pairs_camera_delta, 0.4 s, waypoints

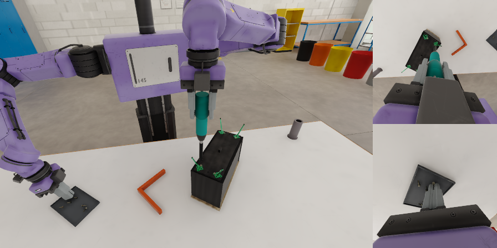R -437 262 624, 28 77 57, -18 -54 82, 2. L 39 -29 433, 3 83 56, -99 -3 10, 36. Base. Camera 1334, -4 -83 -56

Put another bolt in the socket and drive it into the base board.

R: position x=+41 y=-56 z=-39 rotation rx=+10.2 ry=+5.9 rz=+13.9 grip=-2 | L: position x=-43 y=-53 z=-33 rotation rx=-0.1 ry=+6.9 rz=+4.9 grip=-36 | base forward=+0 left=+0 turn_left=+0.0
